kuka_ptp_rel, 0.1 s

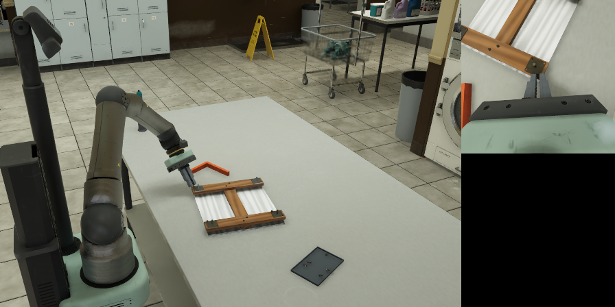R joints -73 45 -23 91 -18 65 132, 410 355 42, 26 -55 -80, -92 -38 -4, 6. Torso joints 405. Base. Camera -37 -1059 919, 35 82 -45, 92 -39 0

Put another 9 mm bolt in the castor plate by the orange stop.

PTP_REL {A1 0.02, A2 0.08, A3 0.02, A4 -0.15, A5 0.02, A6 0.06, A7 -0.01}
GRIP(0.0)
